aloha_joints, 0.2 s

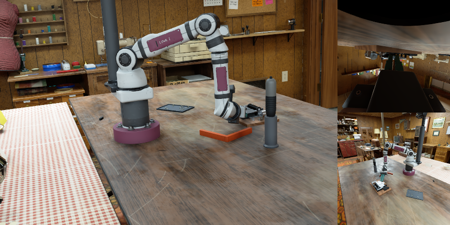R joints 38 65 113 71 83 -21, 416 -36 30, 66 68 -34, -72 70 0, 6. Camera -315 -1402 450, 29 92 -25, 95 -32 -7
[0.663, 1.132, 1.969, 1.246, 1.449, -0.369, 0.08]

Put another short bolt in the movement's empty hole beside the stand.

[0.661, 1.129, 1.970, 1.251, 1.439, -0.362, 0.18]
